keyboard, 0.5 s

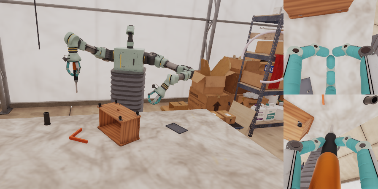R -443 314 1316, 7 100 -2, -66 6 75, 22, tips 0 -21 144, 16 8 144, -16 10 144. L 100 520 1380, -60 78 -16, -72 -44 54, 8, tips 0 12 133, 10 -6 132, -10 -6 132. Base. Camera 705, 2 31 95, 100 -6 0

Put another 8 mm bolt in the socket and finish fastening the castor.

R> x15 L> d91 f54 s32 i12 q18 l12 x1 thumb 0 -1 0 index 0 1 0
